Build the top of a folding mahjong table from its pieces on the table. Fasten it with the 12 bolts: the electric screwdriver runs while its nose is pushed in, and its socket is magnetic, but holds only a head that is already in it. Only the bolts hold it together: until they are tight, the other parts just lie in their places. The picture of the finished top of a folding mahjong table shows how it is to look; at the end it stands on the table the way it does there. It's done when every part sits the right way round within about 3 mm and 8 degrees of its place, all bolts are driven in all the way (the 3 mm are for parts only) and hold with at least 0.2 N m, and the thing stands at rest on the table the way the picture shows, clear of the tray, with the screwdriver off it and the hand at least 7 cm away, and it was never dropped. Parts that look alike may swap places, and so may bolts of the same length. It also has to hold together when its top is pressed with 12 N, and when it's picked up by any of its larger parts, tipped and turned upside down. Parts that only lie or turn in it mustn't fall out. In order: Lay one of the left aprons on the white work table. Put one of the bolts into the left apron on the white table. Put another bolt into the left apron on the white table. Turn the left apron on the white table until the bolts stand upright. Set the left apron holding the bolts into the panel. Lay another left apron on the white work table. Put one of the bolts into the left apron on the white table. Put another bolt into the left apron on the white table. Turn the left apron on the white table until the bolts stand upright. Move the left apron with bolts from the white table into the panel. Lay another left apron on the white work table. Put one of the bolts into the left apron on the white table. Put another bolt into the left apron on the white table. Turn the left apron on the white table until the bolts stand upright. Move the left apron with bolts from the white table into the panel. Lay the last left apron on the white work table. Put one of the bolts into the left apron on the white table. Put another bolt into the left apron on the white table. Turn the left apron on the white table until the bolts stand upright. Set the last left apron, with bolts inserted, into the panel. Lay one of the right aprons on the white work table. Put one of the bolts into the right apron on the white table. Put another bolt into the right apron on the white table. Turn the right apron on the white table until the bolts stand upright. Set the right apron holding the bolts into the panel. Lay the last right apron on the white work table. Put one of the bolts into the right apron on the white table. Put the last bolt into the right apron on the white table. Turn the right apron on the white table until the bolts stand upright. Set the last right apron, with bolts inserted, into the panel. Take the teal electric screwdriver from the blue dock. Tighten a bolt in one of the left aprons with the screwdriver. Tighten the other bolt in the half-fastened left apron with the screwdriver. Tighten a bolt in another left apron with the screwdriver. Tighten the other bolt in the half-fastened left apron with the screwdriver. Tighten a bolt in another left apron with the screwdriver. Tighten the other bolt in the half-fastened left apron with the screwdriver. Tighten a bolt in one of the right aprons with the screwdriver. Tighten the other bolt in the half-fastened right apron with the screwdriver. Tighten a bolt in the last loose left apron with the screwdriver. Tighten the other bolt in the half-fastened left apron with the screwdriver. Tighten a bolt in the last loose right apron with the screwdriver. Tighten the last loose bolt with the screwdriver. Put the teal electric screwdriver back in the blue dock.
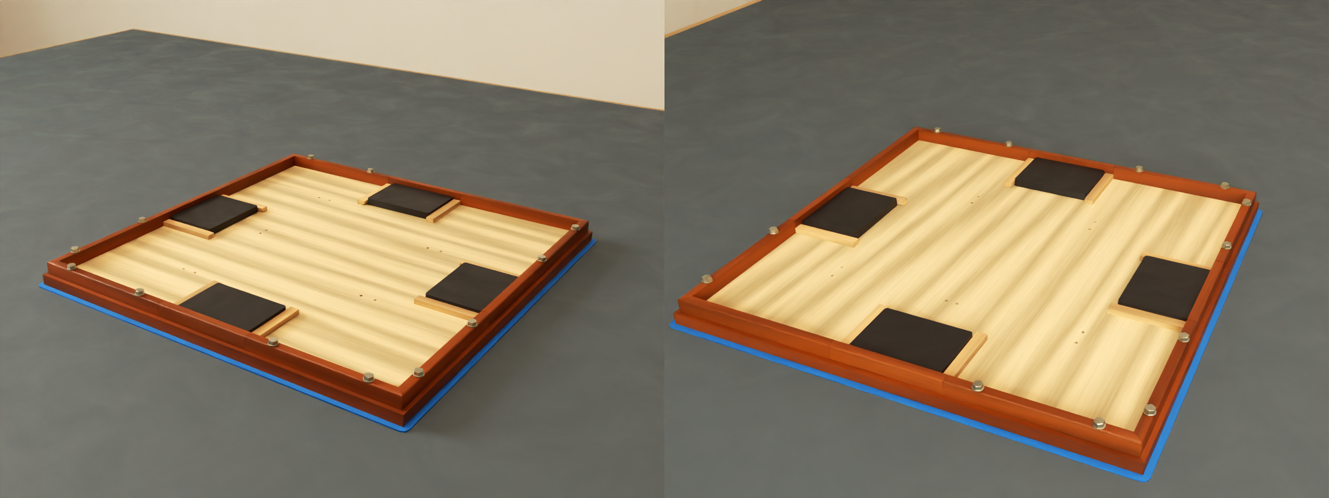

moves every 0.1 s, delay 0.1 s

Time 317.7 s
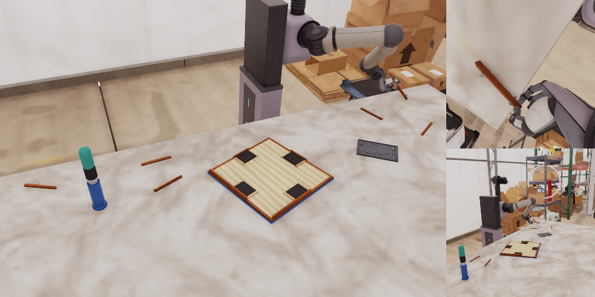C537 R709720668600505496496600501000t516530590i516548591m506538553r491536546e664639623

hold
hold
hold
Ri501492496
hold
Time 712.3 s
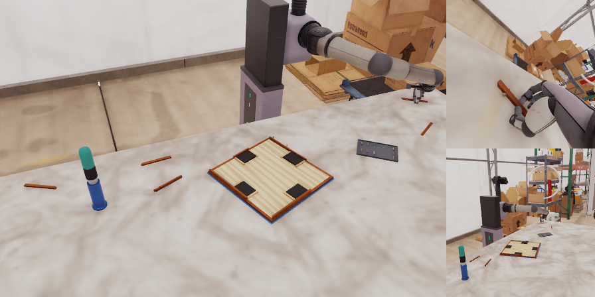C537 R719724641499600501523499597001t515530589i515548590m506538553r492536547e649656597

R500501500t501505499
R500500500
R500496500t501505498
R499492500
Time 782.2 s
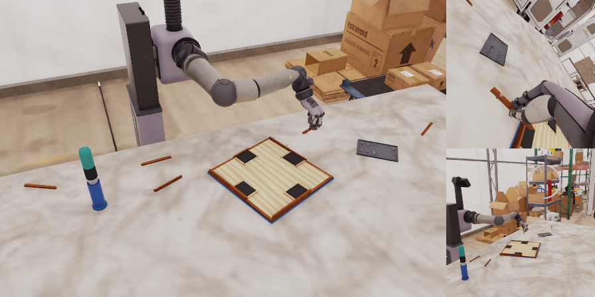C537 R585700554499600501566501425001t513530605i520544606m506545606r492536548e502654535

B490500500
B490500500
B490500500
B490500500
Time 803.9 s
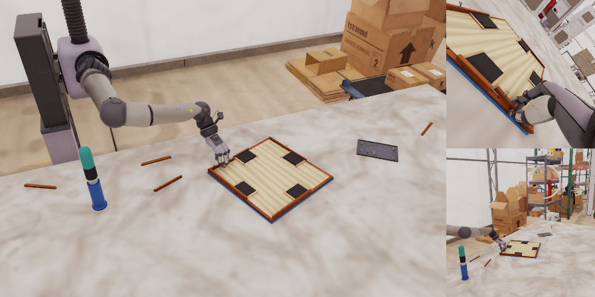C537 R501717521502600503563501423007t512529605i520548607m505550606r492534555e420654503

Ri501504500
Ri500504500
Ri500504500
Ri500504500
Ri501504500
Ri501504500
Ri501504500
Ri501504500
Ri501504500
Ri501504500
Ri501504500
Ri501504500
Ri500504500
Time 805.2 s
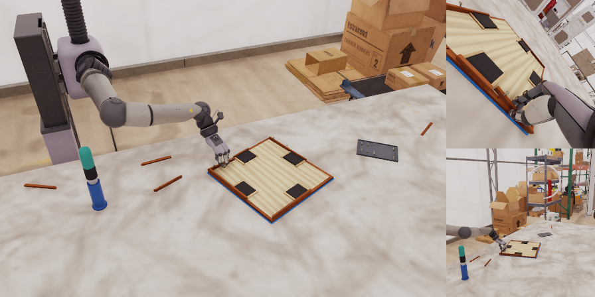C537 R501717521502600503563501423007t512529605i520548607m505550606r492534555e420654503

Ri500504500
Ri500504500
Ri501504500
Ri501504500
Ri501504500
Ri501504500
Ri501504500
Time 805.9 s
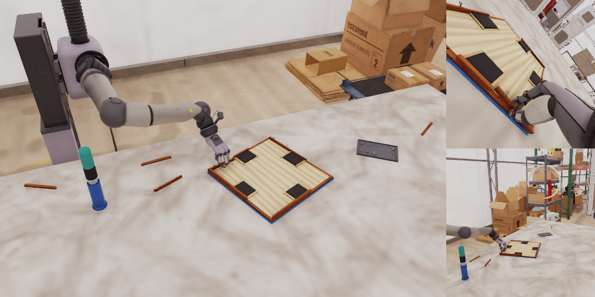C537 R501717521502600503563501423007t512529605i520548607m505550606r492534555e420654503

Ri501504500
Ri501504500
Ri501504500
Ri500504500
Ri500504500
Ri501504500
Ri501504500
Ri501504500
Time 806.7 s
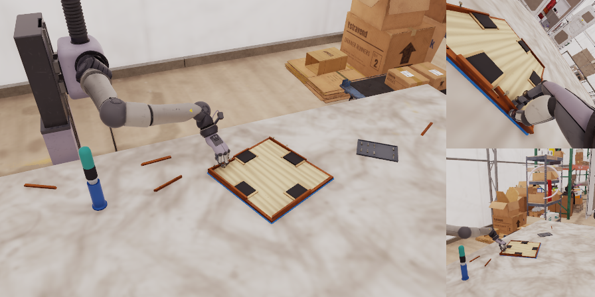C537 R501717521502600503563501423007t512529605i520548607m505550606r492534555e420654503

Ri501504500
Ri501504500
Ri501504500
Ri500504500
Ri500504500
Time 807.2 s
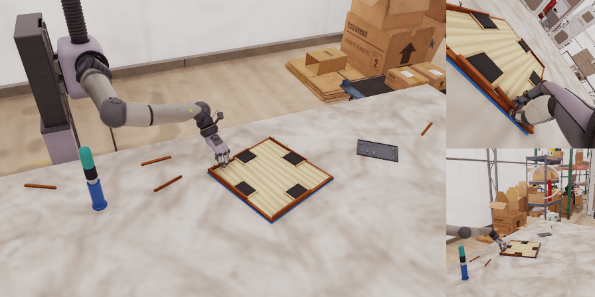C537 R501717521502600503563501423007t512529605i520548607m505550606r492534555e420654503

Ri501504500
Ri501504500
Ri501504500
Ri501504500
Ri501504500
Ri501504500
Ri500504500
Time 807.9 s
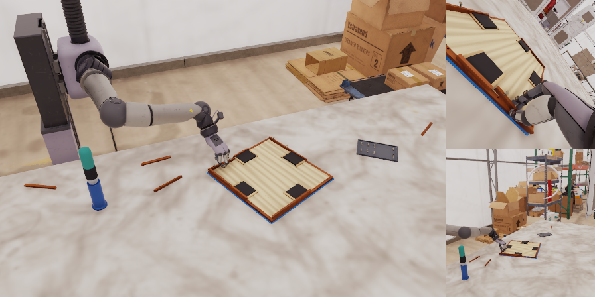C537 R501717521502600503563501423007t512529605i520548607m505550606r492534555e420654503

Ri500504500
Ri500504500
Ri501504500
Rt500498500i501503499m500502500
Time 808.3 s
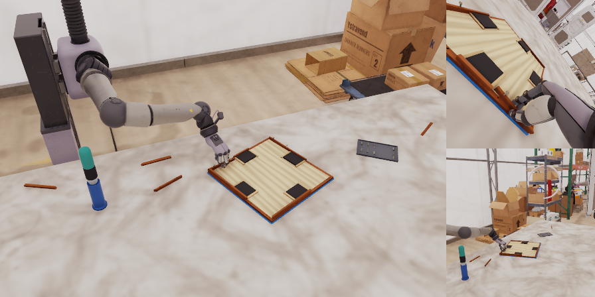C537 R501717521502600503563501423007t512529605i519548607m505550606r492534555e420654503

R500499500500502500500
R499499500499503501500i500502498
R499500500499505502500
R498500500499505502500
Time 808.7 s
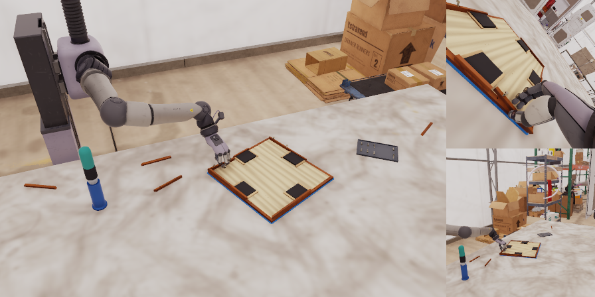C537 R501717521501600503561501421011t512527605i520551606m505551606r492534555e421653504

R499500500499505501500
hold
hold
hold
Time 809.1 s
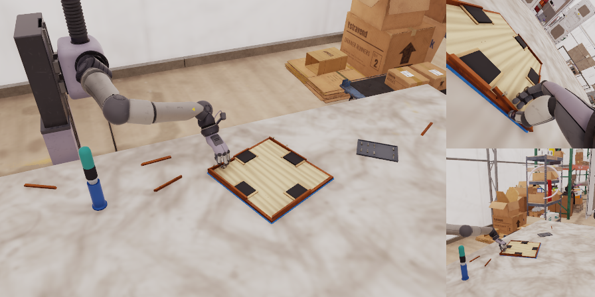C537 R501717520500600502558501418012t512527605i520551605m505551606r492534555e422652505

Rt500503500i500498500m500497500
Rt500506500i500495500m500494500
Rt500506500i500495500
Rt500506500i500494500m500494500
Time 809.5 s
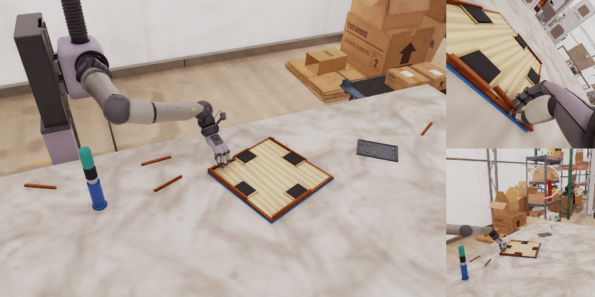C537 R501717520500600502558501418004t512531605i520548606m506547606r492534555e422652505

Rt500503499i500497500m500498499
Rt501507497i499497498m500497498r500500499
Rt501510496i499497498m499496497r500500497
hold
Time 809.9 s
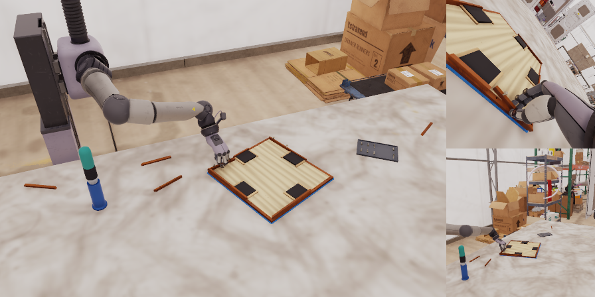C537 R501717520500600502558501418003t512531605i520546606m506546606r492534555e422652505

Rt501510497i499496499m499495498
Rr500500498
Rr500500498
Rr500500498
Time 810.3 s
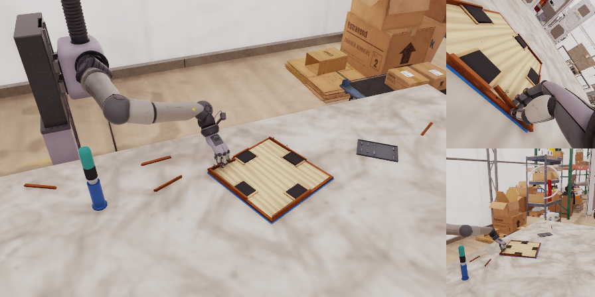C537 R501717520500600502558501418002t512532605i520547606m505546606r492534552e422652505

Ri499495498r500500498
hold
Rr500501498
hold
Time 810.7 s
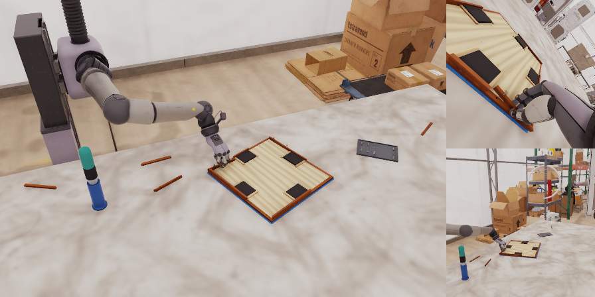C537 R501717520500600502558501418002t512532605i520546605m505546606r492534549e422652505

hold
Rr500501499
hold
hold
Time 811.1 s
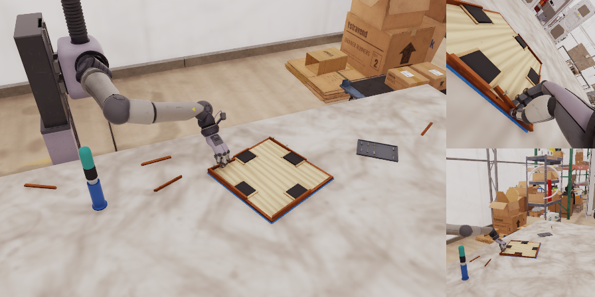C537 R501717520500600502558501418002t512532605i520546605m505546606r492536548e422652505

hold
hold
hold
hold
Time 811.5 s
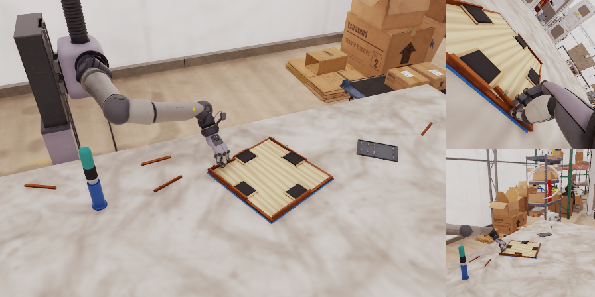C537 R501717520500600502558501418002t512532605i520546605m505546606r492536548e422652505

hold
hold
hold
hold
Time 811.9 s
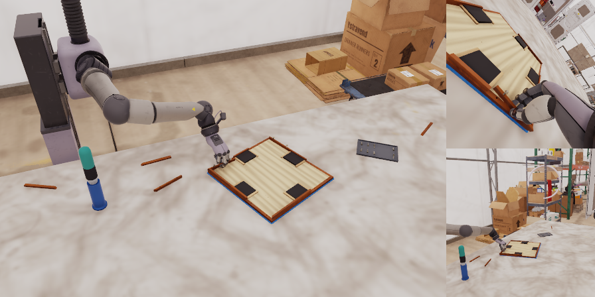C537 R501717520500600502558501418002t512532605i520546605m505546606r492536548e422652505

hold
hold
hold
hold
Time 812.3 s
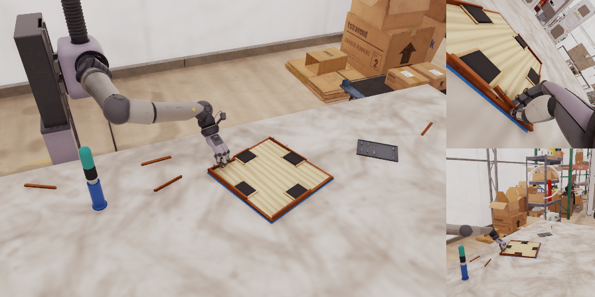C537 R501717520500600502558501418002t512532605i520546605m505546606r492536548e422652505

hold
hold
hold
Rt500509497
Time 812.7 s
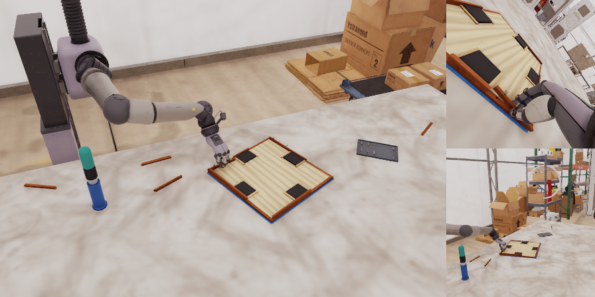C537 R501717520500600502558501418002t512532605i520546605m505546606r492536548e422652505

hold
hold
hold
hold
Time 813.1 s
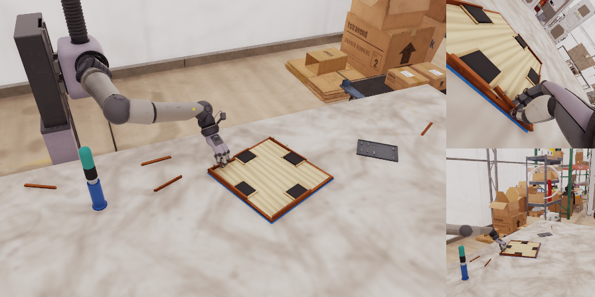C537 R501717520500600502558501418002t512532605i520546605m505546606r492536548e422652505

hold
hold
R500498501
hold
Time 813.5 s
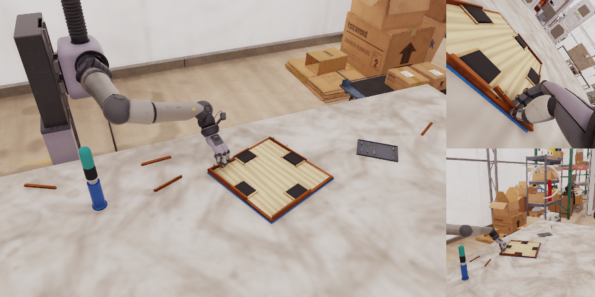C537 R501717520500600502558501418002t512532605i520546605m505546606r492536548e422652505

R499498501
R499499501500499500500
R499499501500497500500
R499499502500496500500
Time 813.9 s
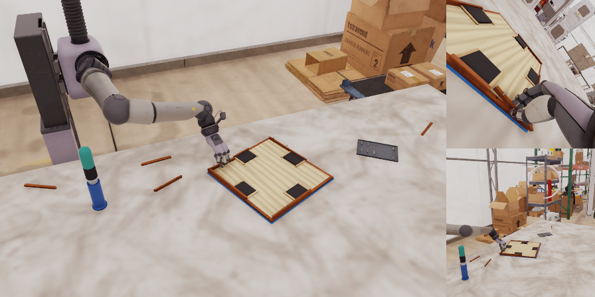C537 R501717520500600502558501419002t512532605i520546605m505546606r492536548e422652505

R498499502500496500500t501510497
R498499502500496500500
R499499501500496500500
R500499502500496500500
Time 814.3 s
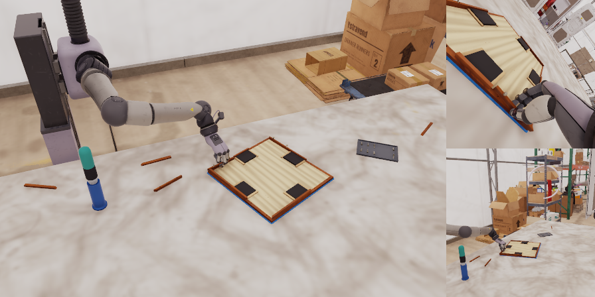C537 R501717521500600502562502422002t512532605i520546605m505546606r492536548e421653504

R499499502500496500500m500496498
R499499502500496500500
R499499502500496500500
R500499502500496500500
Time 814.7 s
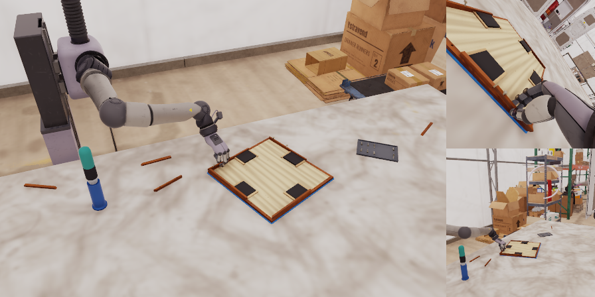C537 R501717521500600502566502425002t512532605i520546605m505546606r492536548e420654503

R501499501500496500500
R501499501500496500500
R501499500
R501500501500498499500
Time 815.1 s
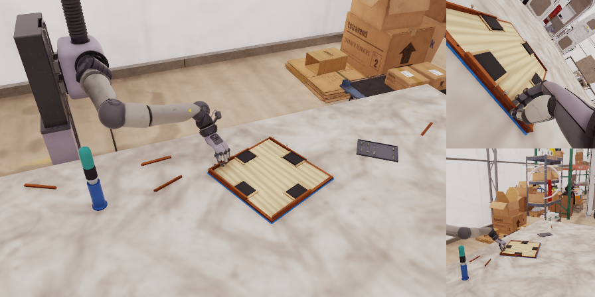C537 R501717522500600502569502428002t512532605i520546605m505546605r492536548e419655503

hold
hold
R499499500
hold
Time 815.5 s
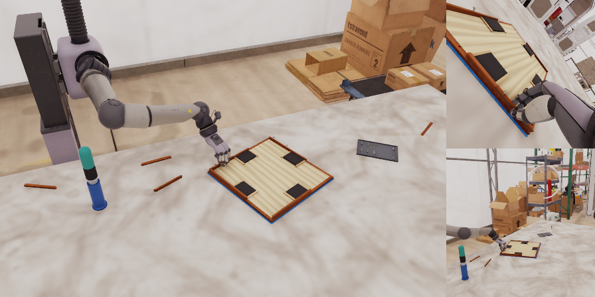C537 R501717522501600502570501429002t512532605i520546605m505546605r492536548e419655503

hold
hold
hold
hold
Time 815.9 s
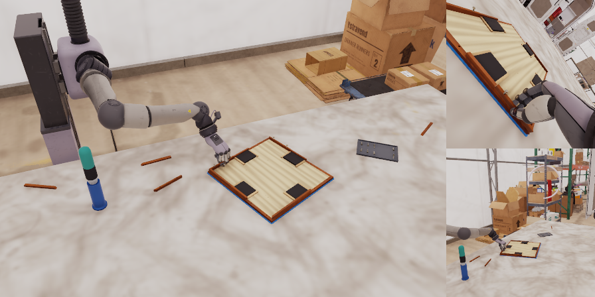C537 R501717521501600502570501429000t512534604i520546605m505545605r492536548e418655503

hold
hold
Rt500507498
hold
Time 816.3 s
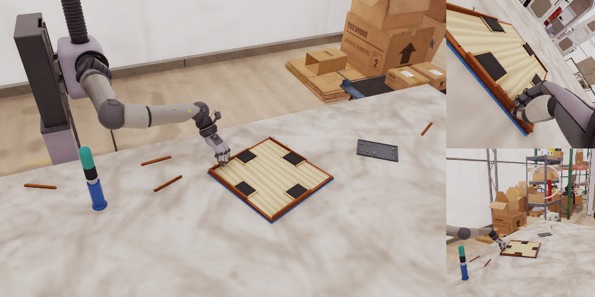C537 R501717521501600502570501429000t512534604i520546605m505545605r492536548e418655503

hold
hold
hold
hold
